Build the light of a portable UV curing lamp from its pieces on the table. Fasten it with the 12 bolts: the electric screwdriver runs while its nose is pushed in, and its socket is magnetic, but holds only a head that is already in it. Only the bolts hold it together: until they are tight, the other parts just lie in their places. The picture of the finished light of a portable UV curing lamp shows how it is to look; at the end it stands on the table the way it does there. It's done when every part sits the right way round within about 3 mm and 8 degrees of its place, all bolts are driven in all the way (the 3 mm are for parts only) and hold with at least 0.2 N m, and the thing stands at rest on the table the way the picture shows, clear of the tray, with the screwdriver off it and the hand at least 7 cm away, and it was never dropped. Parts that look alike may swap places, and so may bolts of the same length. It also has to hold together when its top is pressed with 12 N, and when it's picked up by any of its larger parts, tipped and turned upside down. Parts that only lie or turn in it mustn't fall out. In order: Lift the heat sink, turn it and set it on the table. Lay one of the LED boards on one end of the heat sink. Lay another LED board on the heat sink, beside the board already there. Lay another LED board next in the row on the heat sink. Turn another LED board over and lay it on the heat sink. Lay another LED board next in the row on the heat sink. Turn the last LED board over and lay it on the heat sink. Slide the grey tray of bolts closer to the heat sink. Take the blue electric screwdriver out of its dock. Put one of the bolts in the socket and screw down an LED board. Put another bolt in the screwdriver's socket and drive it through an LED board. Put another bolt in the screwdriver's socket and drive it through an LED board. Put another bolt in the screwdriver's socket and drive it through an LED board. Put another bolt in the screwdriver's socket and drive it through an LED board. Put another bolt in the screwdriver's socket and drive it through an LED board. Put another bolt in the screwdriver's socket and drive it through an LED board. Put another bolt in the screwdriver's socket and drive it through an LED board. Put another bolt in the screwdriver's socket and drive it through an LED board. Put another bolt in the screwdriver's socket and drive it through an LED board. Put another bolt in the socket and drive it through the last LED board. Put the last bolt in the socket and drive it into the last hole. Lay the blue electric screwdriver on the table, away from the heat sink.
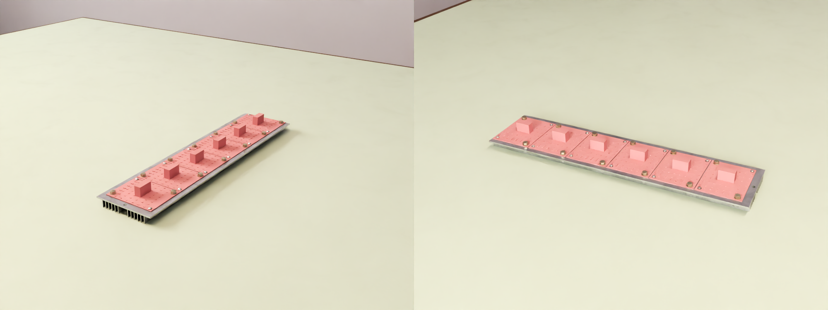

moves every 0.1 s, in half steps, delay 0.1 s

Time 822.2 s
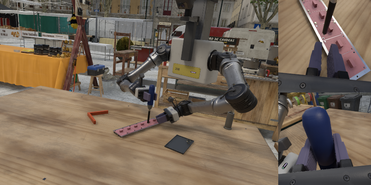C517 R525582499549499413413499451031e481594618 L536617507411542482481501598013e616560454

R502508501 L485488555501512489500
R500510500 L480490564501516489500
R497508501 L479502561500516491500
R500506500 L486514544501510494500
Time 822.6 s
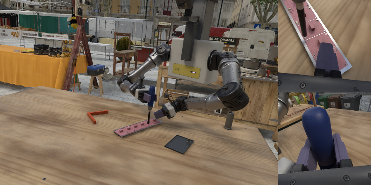C517 R525583500549499413413499451031e482595618 L532615518413548491490501600000e608559456

R500506500 L495522522500504496500
R501504498 L502520505
R499502497 L503514499
R499502497 L501508498
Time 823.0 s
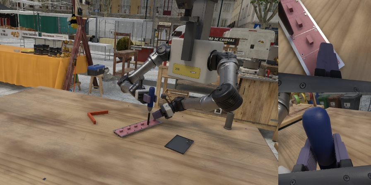C517 R525585500549499413413499451031e482595619 L531619522414550494493501600000e603562458

R500500500
R504500502 L503506499
R503500504
hold
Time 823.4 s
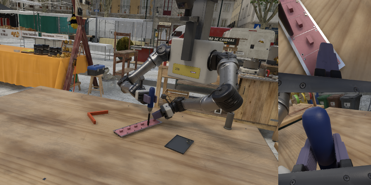C517 R525585500549499413413499451031e483596619 L531619522413550494494501600000e603562458

R496500503
R496500500
R497500496
R500500496
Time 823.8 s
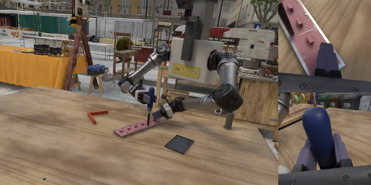C517 R525585500549499413413499451031e483596619 L531619522413550494494501600000e603562458

R502500496
hold
R502500501
R501500503497500501500
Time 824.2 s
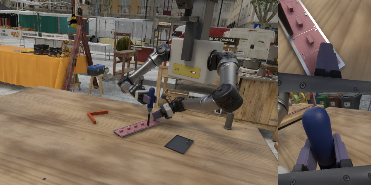C517 R525585499549499413413499451031e483596618 L531619522413550494494501600000e603562458

hold
hold
R500500500
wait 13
R502502501
hold
hold
